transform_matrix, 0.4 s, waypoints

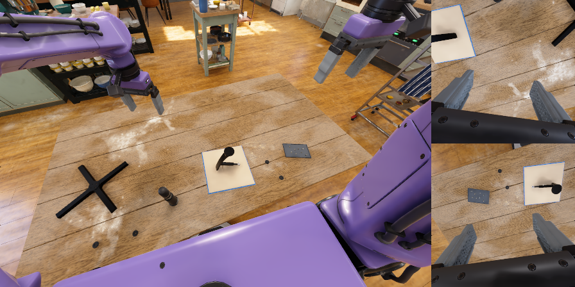R 393 -437 536, 0 0 -100, 0 100 0, 94. L 551 110 409, 0 0 -100, 42 91 0, 94. Base. Camera 119 -20 754, 54 -15 -83, -27 -96 0
right matrix: -1.000 0.001 0.002 0.393 0.001 1.000 0.004 -0.437 -0.002 0.004 -1.000 0.536; gripper: 0.094
left matrix: -0.907 0.422 0.004 0.551 0.422 0.907 -0.004 0.110 -0.005 -0.002 -1.000 0.409; gripper: 0.094
base: 0.000 0.000 0.000

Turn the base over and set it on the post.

right matrix: -1.000 0.001 0.001 0.393 0.001 1.000 0.003 -0.437 -0.001 0.003 -1.000 0.536
left matrix: -0.603 0.797 -0.002 0.536 0.797 0.603 0.000 0.263 0.001 -0.002 -1.000 0.309
